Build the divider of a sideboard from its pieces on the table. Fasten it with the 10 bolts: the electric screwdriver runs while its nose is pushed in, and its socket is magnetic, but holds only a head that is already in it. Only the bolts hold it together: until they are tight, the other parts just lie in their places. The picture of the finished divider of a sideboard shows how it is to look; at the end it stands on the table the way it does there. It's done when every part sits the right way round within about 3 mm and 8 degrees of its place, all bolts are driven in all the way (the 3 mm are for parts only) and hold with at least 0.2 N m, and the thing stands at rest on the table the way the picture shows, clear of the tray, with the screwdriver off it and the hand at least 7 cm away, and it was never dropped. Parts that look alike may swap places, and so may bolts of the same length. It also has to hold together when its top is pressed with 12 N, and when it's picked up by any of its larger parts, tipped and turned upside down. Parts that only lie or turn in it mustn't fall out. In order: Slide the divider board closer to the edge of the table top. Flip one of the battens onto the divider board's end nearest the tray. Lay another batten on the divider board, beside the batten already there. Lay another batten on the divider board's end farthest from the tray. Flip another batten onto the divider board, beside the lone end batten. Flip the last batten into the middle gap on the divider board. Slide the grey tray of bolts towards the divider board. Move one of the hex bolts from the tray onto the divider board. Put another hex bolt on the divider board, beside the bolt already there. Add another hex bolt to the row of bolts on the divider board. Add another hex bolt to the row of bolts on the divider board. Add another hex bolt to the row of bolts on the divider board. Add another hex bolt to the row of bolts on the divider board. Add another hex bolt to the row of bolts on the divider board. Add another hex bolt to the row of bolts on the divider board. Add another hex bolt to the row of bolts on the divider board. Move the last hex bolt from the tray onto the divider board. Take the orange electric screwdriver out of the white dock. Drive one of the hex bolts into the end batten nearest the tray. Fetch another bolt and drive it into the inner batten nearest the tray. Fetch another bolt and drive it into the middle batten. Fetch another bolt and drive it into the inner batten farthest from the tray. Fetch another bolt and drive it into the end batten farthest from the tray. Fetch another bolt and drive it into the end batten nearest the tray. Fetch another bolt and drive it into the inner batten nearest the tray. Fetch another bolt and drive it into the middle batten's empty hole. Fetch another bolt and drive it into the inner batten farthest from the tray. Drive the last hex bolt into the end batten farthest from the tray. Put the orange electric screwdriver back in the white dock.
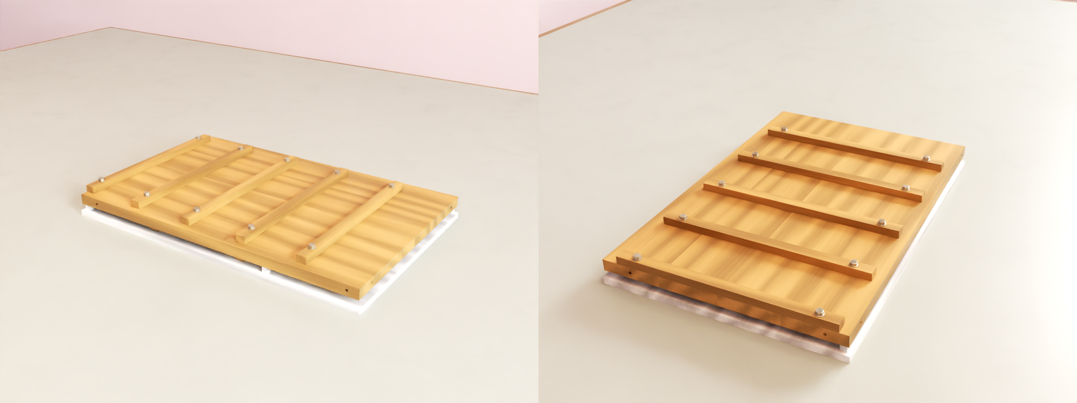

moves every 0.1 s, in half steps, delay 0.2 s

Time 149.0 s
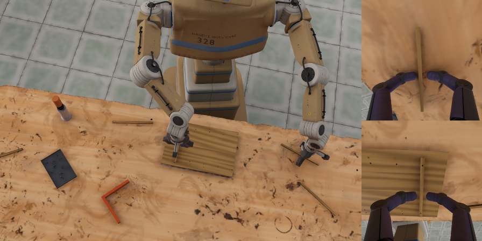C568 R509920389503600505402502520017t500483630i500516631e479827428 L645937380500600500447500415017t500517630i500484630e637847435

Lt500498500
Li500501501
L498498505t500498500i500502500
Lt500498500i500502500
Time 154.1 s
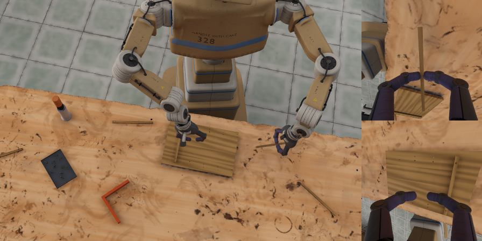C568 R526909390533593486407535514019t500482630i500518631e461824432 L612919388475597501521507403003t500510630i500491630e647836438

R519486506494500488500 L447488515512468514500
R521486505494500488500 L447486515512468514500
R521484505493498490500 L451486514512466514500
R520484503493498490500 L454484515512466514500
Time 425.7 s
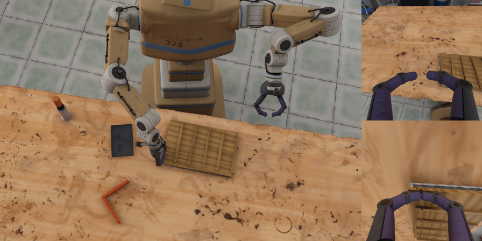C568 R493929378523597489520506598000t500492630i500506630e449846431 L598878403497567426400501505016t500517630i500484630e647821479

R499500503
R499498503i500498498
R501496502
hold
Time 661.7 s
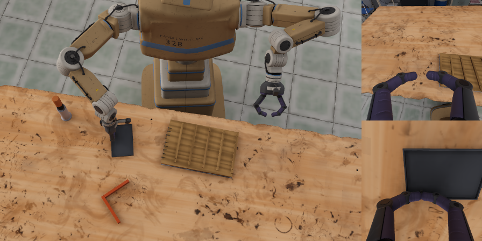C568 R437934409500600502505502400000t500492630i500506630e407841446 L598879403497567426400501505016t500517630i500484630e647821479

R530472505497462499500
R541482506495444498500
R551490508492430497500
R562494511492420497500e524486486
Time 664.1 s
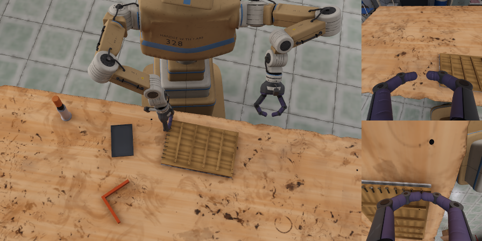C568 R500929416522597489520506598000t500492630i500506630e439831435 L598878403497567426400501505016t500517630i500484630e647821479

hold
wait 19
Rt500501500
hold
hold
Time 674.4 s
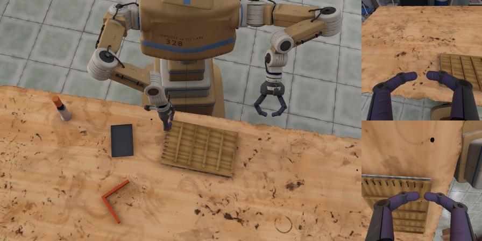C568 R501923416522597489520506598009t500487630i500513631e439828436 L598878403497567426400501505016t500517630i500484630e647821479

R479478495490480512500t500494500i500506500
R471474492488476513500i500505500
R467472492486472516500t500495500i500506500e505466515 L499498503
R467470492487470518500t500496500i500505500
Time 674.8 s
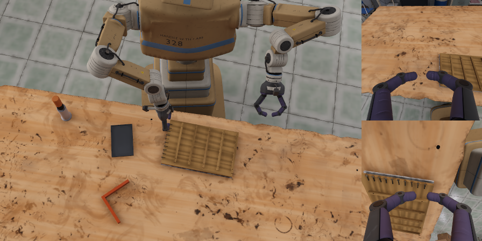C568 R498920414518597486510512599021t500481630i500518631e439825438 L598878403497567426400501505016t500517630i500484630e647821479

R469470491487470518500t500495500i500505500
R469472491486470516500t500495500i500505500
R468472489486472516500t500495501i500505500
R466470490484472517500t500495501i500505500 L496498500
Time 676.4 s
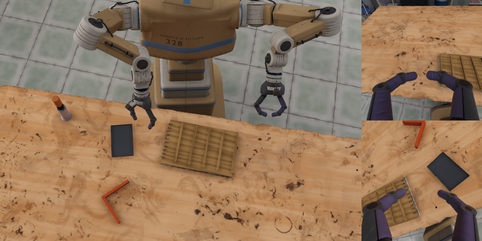C568 R471896405498587451422530555067t500458642i500542644e430804453 L598879403497567426400501505016t500517630i500484630e647821479

R463472489486472516500
R464474491486472516500 L498496501
R467474492484470517500e448516517
R469474491486470516500e443528515
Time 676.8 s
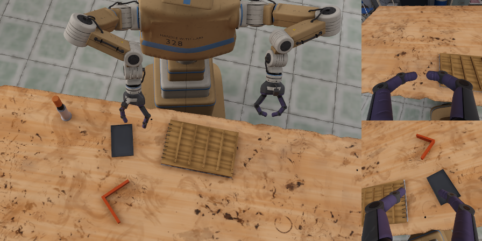C568 R464890402500581442409524534070t500457645i500543645e421805457 L598879403497567426400501505016t500517630i500484630e647821479

R466472490486472516500e439534517 L500498500
R465472493486472516500
R465472493486472516500
R470474493488474515500
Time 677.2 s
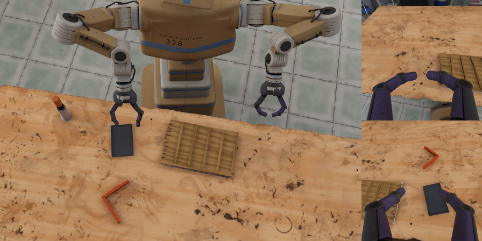C568 R457884400504575434401514510070t500457645i500543645e408810462 L598879403497567426400501505016t500517630i500484630e648821479

R475478495488478513500 L499498503
R484484495491486509500 L499498503
R492490497496492504500
hold
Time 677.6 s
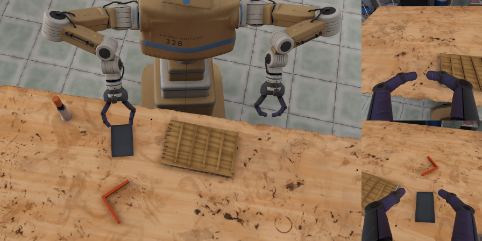C568 R450879398510569428401503489070t500457645i500543645e397817469 L598879403497567426400501505016t500517630i500484630e648821479

R499496503498498501500
hold
hold
hold
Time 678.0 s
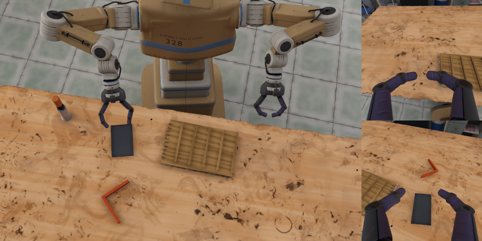C568 R449878397511567427401501485070t500457645i500543645e394818471 L598879403497567426400501505016t500517630i500484630e647821478

B497498496
B489491484
B477482467
B467475453
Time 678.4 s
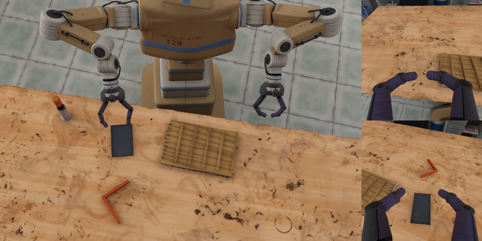C568 R448878399510568427401500486070t500457645i500543645e394818472 L597879402496567426400501506016t500517630i500484630e647821478

B462471447
B464473449
B472478459
B483486475
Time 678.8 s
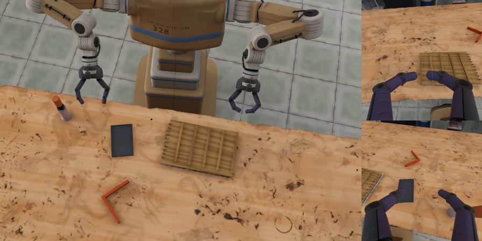C568 R420878425500567426400501500070t500457645i500543645e379819501 L568878408486567427402502520016t500517630i500484630e631821475

hold
hold
hold
hold
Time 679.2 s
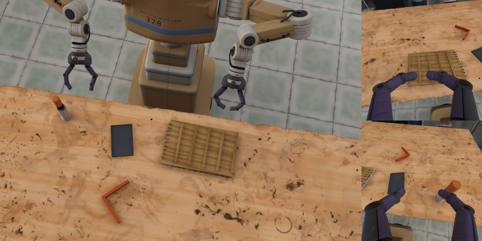C568 R410878436496567426400500506070t500457645i500543645e372818519 L557879410481567428403501526016t500517630i500484630e621822474

hold
hold
hold
hold
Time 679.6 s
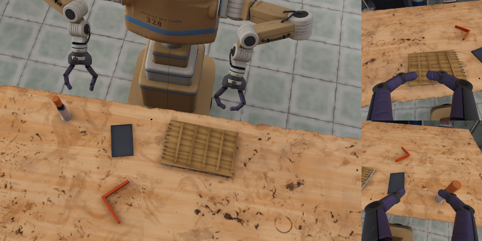C568 R410878436496567426400500506070t500457645i500543645e372818520 L557879410481567428404501526016t500517630i500484630e621821474

hold
hold
hold
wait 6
R501498502499500498500
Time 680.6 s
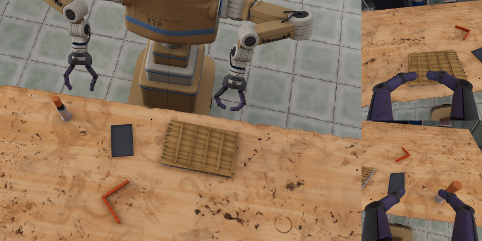C568 R410878436496567426400500506070t500457645i500543645e372818520 L557879410481567428403501526016t500517630i500484630e621821474

R505500502500502496500
R511504504501504488500
R519506502503508480500
R525510501504510473500
R530516503504510469500
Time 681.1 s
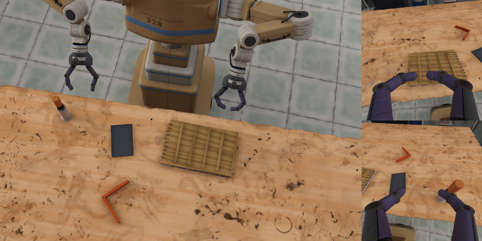C568 R411879436497568426400505508070t500457645i500543645e372819519 L557879410481567428403501526016t500517630i500484630e621821474

R533520503505512466500
R534520501503512467500
R536520500504512464500
R536516500504512464500
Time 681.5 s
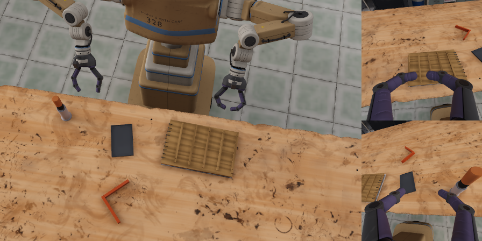C568 R418883436507570429405526517070t500457645i500543645e371821518 L557879410481567428403501526016t500517630i500484630e621821474

R536514500507514465500
R534514501507514465500e500510491
R531512500507514465500
R528508502508512467500
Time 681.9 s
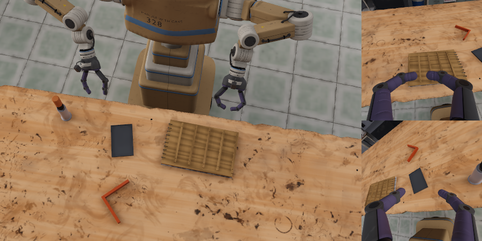C568 R426887435518570430417549528070t500457645i500543645e370825515 L557879410481567428403501526016t500517630i500484630e621821474

R526508503508512467500
R528506502508514467500
R528506502510514466500
R526508503511514468500
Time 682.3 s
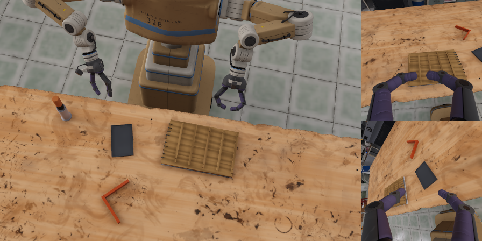C568 R432890435528568432435566539070t500456645i500543645e369828514 L557879410481567428403501526016t500517630i500484630e621821474

R523506502511514468500
R523504502511514468500
R521504503511516468500
R520502503511516468500
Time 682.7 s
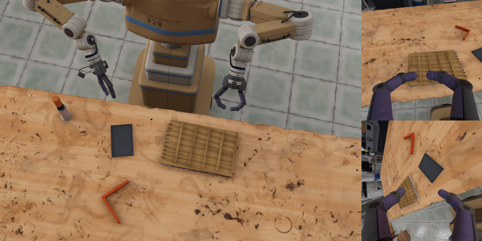C568 R438892435537565434458575551070t500456645i500543645e369832513 L557879410481567428403501526016t500517630i500484630e621821474

R521500505511514468500
R522500504512514467500
R521502503513514469500e499510494
R521502503513514469500
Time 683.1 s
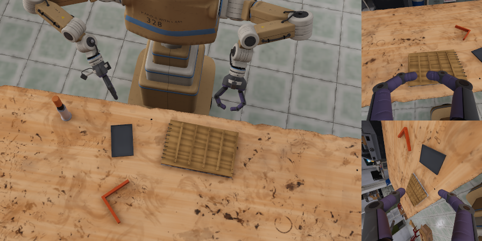C568 R443893435545560434487577562070t500456645i500543645e367837513 L557879410481567428404501526016t500517630i500484630e621821474

R520500503513514469500
R517500503513514469500
R514498502513516469500
R514496502513516469500
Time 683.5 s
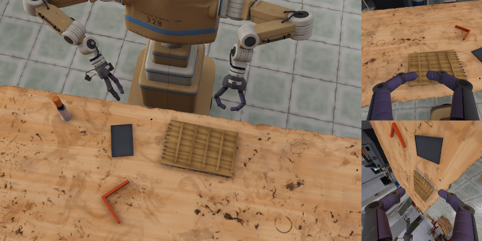C568 R448893435551556435509572569070t500456645i500543645e367839512 L557879410481567428403501526016t500517630i500484630e621821474

R514496502514514470500
R512496501514514470500
R512496501515514468500
R511498499515514468500
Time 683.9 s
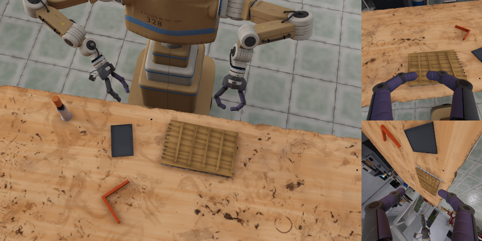C568 R451893435556551434533559574070t500456645i500543645e366842512 L557879410481567428403501526016t500517630i500484630e621821474

R508498498514514470500
R506496499514514470500
R504494500515514468500e498510501
R502494499516514470500
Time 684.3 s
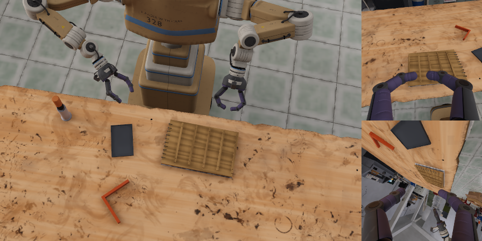C568 R453893435560545434553540575070t500456645i500543645e366846512 L557879410481567428403501526016t500517630i500484630e621821474

R502496499514514470500
R504498498516514470500
R502496499516514470500
R502494499516514470500
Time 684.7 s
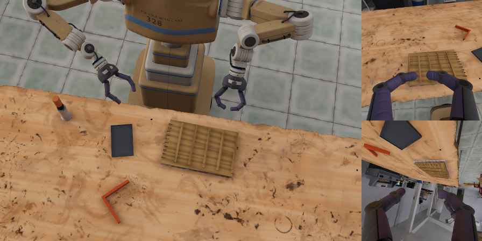C568 R454892434562538432568517572070t500456645i500543645e365848513 L557879410481567428404501526016t500517630i500484630e621820474

R500494500512512476500
R500496500506506486500
hold
hold
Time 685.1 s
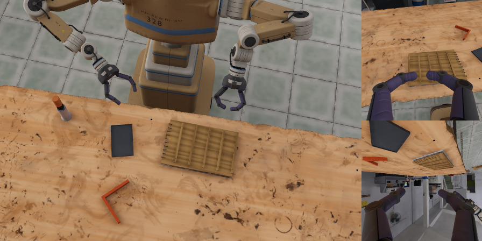C568 R454892433563533430576494565070t500456645i500543645e365851514 L557879410481567428404501526016t500517630i500484630e621820474

hold
hold
R501496502503502496500
R500496500508508485500
R496496497513512473500
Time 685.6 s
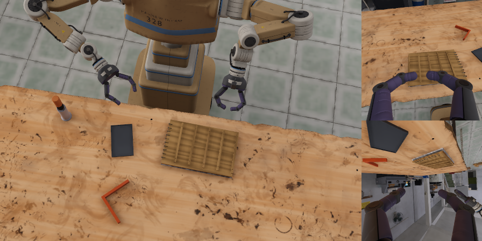C568 R454892433563532429576491564070t500456645i500543645e365852514 L557879410481567428403501526016t500517630i500484630e621820474

R494496496516514470500
R492498497516514470500
R492496497515514468500
R492496497515512468500
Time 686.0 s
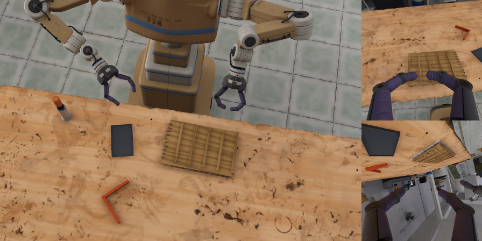C568 R453891432562528427578471555070t500456645i500543645e365854514 L557879410481567428404501526016t500517630i500484630e621820474

R493496499516512470500
R492498497516514470500
R489498496515514468500
R487500497513512469500
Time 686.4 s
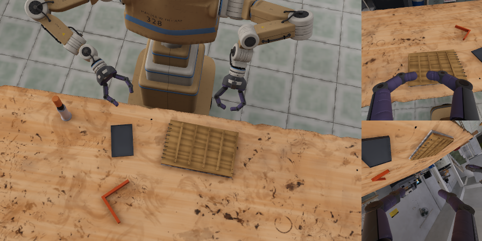C568 R451891431561522424573446543070t500456645i500543645e364857516 L557879410481567428404501526016t500517630i500484630e621820474

R484500499513512469500
R484500499515514468500
R483498497515514468500
R483498497513512469500e501504502
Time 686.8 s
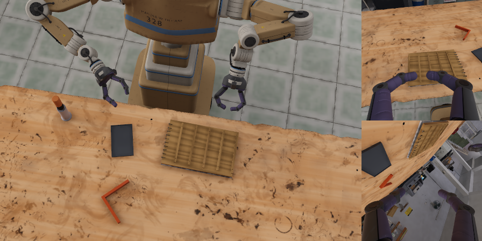C568 R448892430558517420561426529070t500456645i500543645e364860518 L557879410481567428404501526016t500517630i500484630e621820474

R481500498513512469500
R480502501513512469500
R478502500513514469500
R478500500513514469500
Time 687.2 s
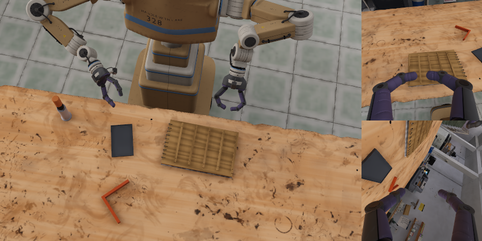C568 R444892429554512417543411515070t500456645i500543645e364861519 L557879410481567428403501526016t500517630i500484630e621820473

R477502503512514467500
R475502504512512467500
R475502504512512467500
R475502504512514467500
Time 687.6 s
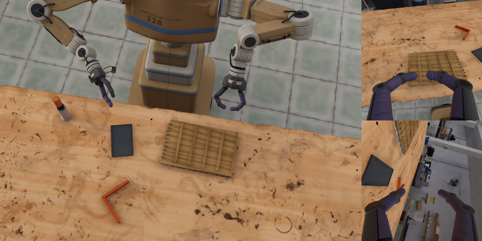C568 R439893429548508413520402502070t500456645i500543645e364864521 L557879410481567428404501526016t500517630i500484630e621820473

R475502504511514468500
R475502504511512468500
R473506505510512466500
R471508505510514466500
